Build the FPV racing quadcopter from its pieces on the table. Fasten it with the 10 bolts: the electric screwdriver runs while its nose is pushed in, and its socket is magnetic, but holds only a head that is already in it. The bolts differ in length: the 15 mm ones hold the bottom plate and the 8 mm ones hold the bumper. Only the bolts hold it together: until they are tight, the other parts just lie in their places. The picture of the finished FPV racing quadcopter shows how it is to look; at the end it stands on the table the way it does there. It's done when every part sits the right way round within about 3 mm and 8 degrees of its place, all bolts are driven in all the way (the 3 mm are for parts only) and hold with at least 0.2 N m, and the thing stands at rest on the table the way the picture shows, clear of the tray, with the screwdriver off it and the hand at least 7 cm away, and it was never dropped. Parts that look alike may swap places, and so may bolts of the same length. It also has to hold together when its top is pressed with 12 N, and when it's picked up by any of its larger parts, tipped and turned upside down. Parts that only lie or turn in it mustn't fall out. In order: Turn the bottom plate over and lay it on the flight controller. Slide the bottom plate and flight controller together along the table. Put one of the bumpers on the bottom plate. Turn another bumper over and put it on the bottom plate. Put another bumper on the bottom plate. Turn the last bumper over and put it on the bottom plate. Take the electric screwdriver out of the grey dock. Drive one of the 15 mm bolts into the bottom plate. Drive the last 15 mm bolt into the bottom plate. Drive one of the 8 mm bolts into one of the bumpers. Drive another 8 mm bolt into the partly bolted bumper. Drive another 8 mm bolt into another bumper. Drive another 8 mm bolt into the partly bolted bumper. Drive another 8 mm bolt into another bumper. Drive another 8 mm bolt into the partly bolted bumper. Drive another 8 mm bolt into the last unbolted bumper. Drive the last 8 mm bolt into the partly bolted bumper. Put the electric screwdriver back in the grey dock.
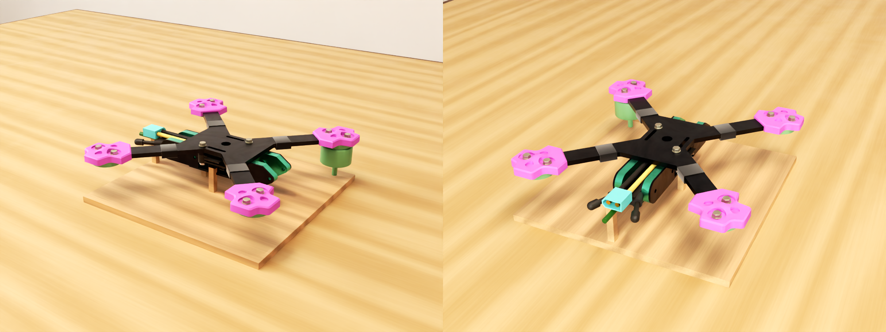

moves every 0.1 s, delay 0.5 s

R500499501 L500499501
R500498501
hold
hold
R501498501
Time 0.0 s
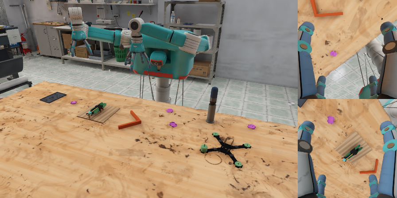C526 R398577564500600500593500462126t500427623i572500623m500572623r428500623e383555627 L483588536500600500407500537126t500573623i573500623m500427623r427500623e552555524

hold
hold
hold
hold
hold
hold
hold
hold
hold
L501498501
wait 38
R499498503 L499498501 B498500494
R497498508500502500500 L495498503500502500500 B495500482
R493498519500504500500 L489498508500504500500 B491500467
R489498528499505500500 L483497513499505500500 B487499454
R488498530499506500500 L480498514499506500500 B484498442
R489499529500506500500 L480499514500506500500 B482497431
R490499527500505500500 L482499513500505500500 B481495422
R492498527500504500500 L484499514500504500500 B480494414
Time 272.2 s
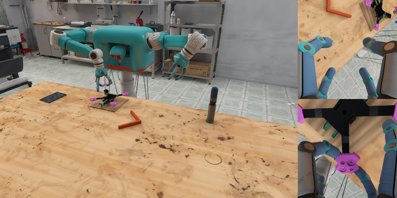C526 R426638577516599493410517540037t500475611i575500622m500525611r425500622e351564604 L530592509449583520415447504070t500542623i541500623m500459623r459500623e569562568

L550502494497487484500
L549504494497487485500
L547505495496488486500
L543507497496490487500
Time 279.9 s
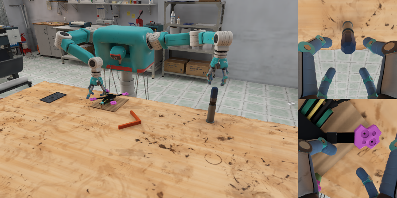C526 R415647560495599489408500539048t500469611i596500609m500531611r405500609e360566600 L586600503500600501408501461070t500542623i541500623m500459623r459500623e572558573

R513494530504500499500
R514494532504500498500e501494500
R513495530504500498500
R512496527504500498500
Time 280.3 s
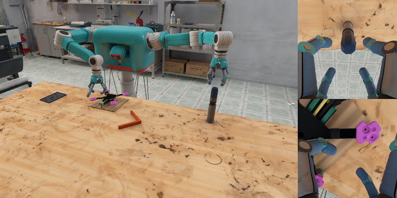C526 R416644563495599490408500539048t500469611i596500609m500531611r403500608e359564601 L586600503500600501408501461070t500542623i541500623m500459623r459500623e572558573

R509496521503500499500
R506497514502500499500
R503498507
hold
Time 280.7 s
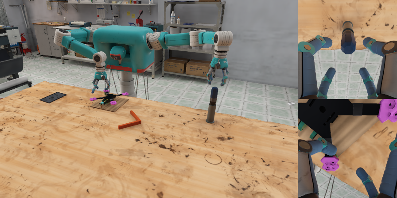C526 R421642575498600495408500539048t500469611i596500609m500531611r404500608e359562601 L586600503500600501408501461070t500542623i541500623m500459623r459500623e572558573

hold
hold
hold
hold
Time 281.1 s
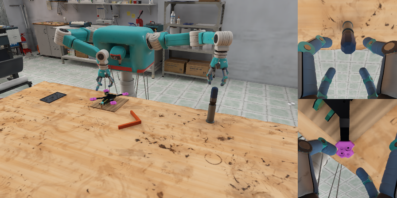C526 R425641584499600499408500539048t500469611i596500609m500531611r404500608e360561601 L586600503500600501408501461070t500542623i541500623m500459623r459500623e572558573

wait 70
L500501501
L500507502
L499515502
L499525501e505502505
L499533501
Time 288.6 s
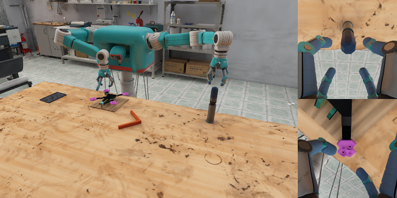C526 R425641584500600500408500539048t500469611i596500609m500531611r404500608e360561601 L586600503500600501408501461070t500542623i541500623m500459623r459500623e572558573

L501535501
L501534502
L500528501
L500522501499499500500
